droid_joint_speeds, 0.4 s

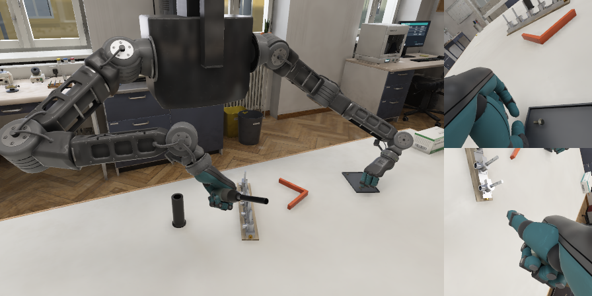R joints 42 54 -66 134 45 -66 -31, 407 -114 199, 50 -22 -84, -4 96 -28, 0, tips 65 96 80, 22 33 65, 5 31 59, -11 31 63. L joints -10 57 5 56 106 -89 -122, 297 588 23, 2 -14 -99, -17 98 -14, 1, tips 17 -35 106, 18 -59 108, 7 -43 74, -10 -41 66. Torso joints 415. Base. Camera 903 -335 685, -80 37 -46, 42 91 1

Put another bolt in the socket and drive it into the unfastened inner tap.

[0.00, 0.08, -0.31, 0.06, -0.69, -0.23, -0.40, 1.00, 0.000, 0.000, 0.000, 0.000, 0.000, 0.000, 0.000, 0.000, 0.000, 0.000, 0.000, 0.000, 0.00, 0.00, 0.00, 0.00, 0.00, 0.00, 0.00, 0.99, 0.000, 0.000, 0.000, 0.000, 0.000, 0.000, 0.000, 0.000, 0.000, 0.000, 0.000, 0.000, 0.000, 0.000, 0.000, 0.000]
